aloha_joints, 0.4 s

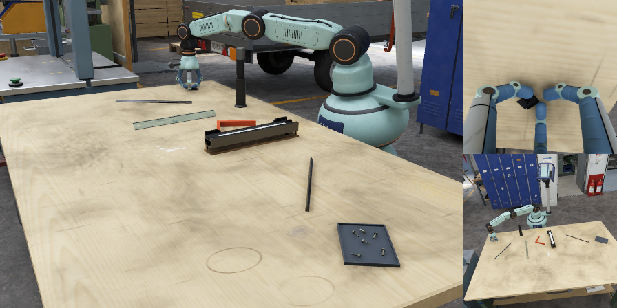R joints 59 70 28 10 77 51, 338 -612 2, 1 0 -100, -38 -92 0, 19, tips 0 -20 133, 12 7 131, -15 11 133. Torso joints 155. Base. Camera 1171 1424 489, -43 -84 -34, -89 46 -1
[1.034, 1.216, 0.494, 0.177, 1.336, 0.895, 0.14, 0.000, -0.020, 0.133, 0.012, 0.007, 0.131, -0.015, 0.011, 0.133, 0.155, 0.000, 0.000, 0.000]

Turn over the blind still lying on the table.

[1.036, 1.208, 0.487, 0.177, 1.350, 0.895, 0.03, 0.000, -0.017, 0.131, 0.012, 0.007, 0.131, -0.013, 0.006, 0.131, 0.155, 0.000, 0.000, 0.000]
